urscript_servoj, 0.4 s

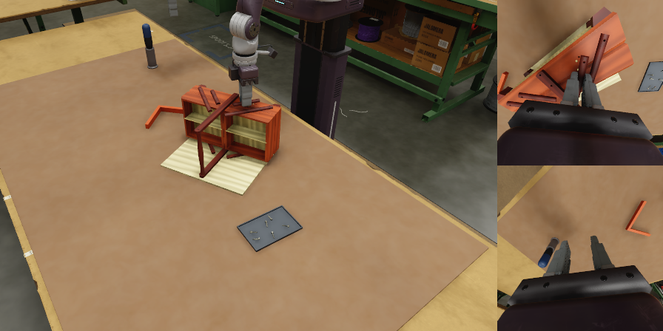R joints 22 22 23 115 0 20 1, 361 -307 293, 0 0 -100, 38 93 0, 40. L joints 11 33 43 83 0 20 -29, 433 260 196, 0 0 -100, 32 95 0, 12. Torso joints 862. Base. Camera 1035 1095 802, -45 -62 -64, -80 59 0
servoj([0.3780, 0.3887, 0.3945, 2.0119, -0.0051, 0.3408, 0.0111]) # right
rq_move(146) # right
servoj([0.1896, 0.5804, 0.7549, 1.4441, -0.0047, 0.3577, -0.5087]) # left
rq_move(222) # left
set_torso([0.862])
set_base([0.000, 0.000, 0.0000])

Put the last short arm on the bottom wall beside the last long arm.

servoj([0.3780, 0.3887, 0.3946, 2.0120, -0.0061, 0.3406, 0.0121]) # right
servoj([0.1683, 0.5992, 0.7690, 1.4407, -0.0037, 0.3279, -0.4880]) # left
rq_move(254) # left
